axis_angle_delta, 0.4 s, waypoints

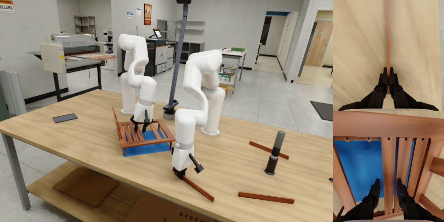R 429 1 105, 13 -13 -98, 67 -72 19, 36. L 596 320 32, 0 0 -100, 92 -38 0, 4. Camera 1315 540 646, -85 -37 -38, -42 91 5

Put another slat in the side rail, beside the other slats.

right position: 0.5 -1.7 8.3; rotation: 0.63 0.49 -0.60 17.5
left position: -4.3 -5.0 9.2; rotation: -0.29 -0.49 -0.83 15.4; gripper: 0.0
